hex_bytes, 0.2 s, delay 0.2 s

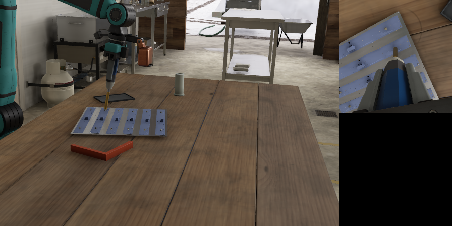R -203 358 1659, -16 99 -4, 22 7 97, 31. Base. Camera 502, 1 29 96, 100 -3 0

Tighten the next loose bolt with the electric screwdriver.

80C7FF808800800800FFF800800800
